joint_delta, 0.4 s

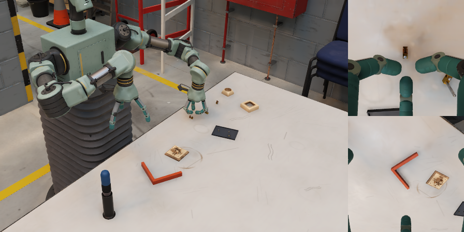R joints 99 34 -77 113 -123 129 124, 431 -136 281, 0 0 -100, 0 100 0, 142, tips 0 -82 147, 71 41 147, -71 41 147. L joints 43 60 -49 110 -149 122 133, 404 354 38, -9 -2 -100, -68 73 5, 19, tips 0 22 133, 13 -8 133, -14 -8 133. Torso joints 331. Base. Camera 1406 -1093 1204, -51 65 -56, 78 62 2

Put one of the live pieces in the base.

L490497502496497489503495t500495500i499501500m501501500 B500500500
